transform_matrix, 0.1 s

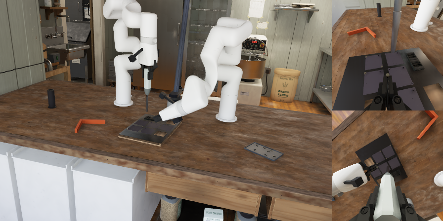R 375 -62 292, 0 1 -100, -55 -84 -1, 34. L 411 13 83, -23 -80 -55, -96 28 0, 2. Camera 1652 373 604, -91 -24 -35, -27 96 5
right matrix: 0.837 -0.547 0.004 0.375 -0.547 -0.837 0.007 -0.062 0.000 -0.008 -1.000 0.292; gripper: 0.034
left matrix: -0.150 -0.960 -0.234 0.411 -0.532 0.278 -0.800 0.013 0.833 0.004 -0.553 0.083; gripper: 0.002

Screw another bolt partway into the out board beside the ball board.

right matrix: 0.837 -0.548 0.004 0.375 -0.548 -0.837 0.007 -0.062 0.000 -0.009 -1.000 0.293; gripper: 0.000
left matrix: -0.140 -0.955 -0.262 0.400 -0.464 0.297 -0.835 -0.012 0.875 0.005 -0.485 0.072; gripper: 0.000
